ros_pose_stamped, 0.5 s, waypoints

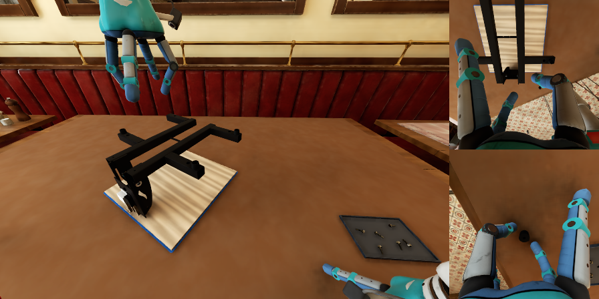R 296 -159 775, 0 0 -100, 86 -50 0, 36, tips 0 -24 123, 90 0 114, 0 25 123, -90 0 114. L 347 299 1066, 0 0 -100, 64 -77 0, 36, tips 0 25 123, 92 0 112, 0 -24 123, -96 0 108. Base. Head 28 34. Camera 154 42 1128, 73 39 -56, 47 -88 0
right_pose: {position: {x: 0.2960, y: -0.1590, z: 0.7748}, orientation: {x: 0.867, y: 0.498, z: 0.000, w: 0.002}}
right_gripper: {position: 0.0361}
right_thumb: {thumb_x: 0.0000, thumb_y: -0.0245, thumb_z: 0.1235}
right_index: {index_x: 0.0904, index_y: 0.0000, index_z: 0.1135}
right_middle: {middle_x: 0.0000, middle_y: 0.0250, middle_z: 0.1229}
right_ring: {ring_x: -0.0904, ring_y: 0.0000, ring_z: 0.1135}
left_pose: {position: {x: 0.3473, y: 0.2991, z: 1.0664}, orientation: {x: -0.940, y: -0.342, z: -0.002, w: 0.000}}
left_gripper: {position: 0.0356}
left_thumb: {thumb_x: 0.0000, thumb_y: 0.0247, thumb_z: 0.1231}
left_index: {index_x: 0.0920, index_y: 0.0000, index_z: 0.1122}
left_middle: {middle_x: 0.0000, middle_y: -0.0243, middle_z: 0.1228}
left_ring: {ring_x: -0.0961, ring_y: 0.0000, ring_z: 0.1083}
base: {forward: 0.0000, left: 0.0000, turn_left: 0.000}
head: {pan: 0.486, tilt: 0.594}

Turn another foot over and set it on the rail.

right_pose: {position: {x: 0.2957, y: -0.1595, z: 0.7730}, orientation: {x: 0.867, y: 0.498, z: -0.003, w: 0.001}}
right_gripper: {position: 0.0267}
right_thumb: {thumb_x: 0.0000, thumb_y: -0.0185, thumb_z: 0.1225}
right_index: {index_x: 0.0964, index_y: 0.0000, index_z: 0.1085}
right_middle: {middle_x: 0.0000, middle_y: 0.0211, middle_z: 0.1229}
right_ring: {ring_x: -0.0964, ring_y: 0.0000, ring_z: 0.1085}
left_pose: {position: {x: 0.3472, y: 0.2990, z: 1.0665}, orientation: {x: -0.939, y: -0.345, z: -0.001, w: -0.001}}
left_gripper: {position: 0.0364}
left_thumb: {thumb_x: 0.0000, thumb_y: 0.0253, thumb_z: 0.1232}
left_index: {index_x: 0.0959, index_y: 0.0000, index_z: 0.1085}
left_middle: {middle_x: 0.0000, middle_y: -0.0244, middle_z: 0.1227}
left_ring: {ring_x: -0.0958, ring_y: 0.0000, ring_z: 0.1088}
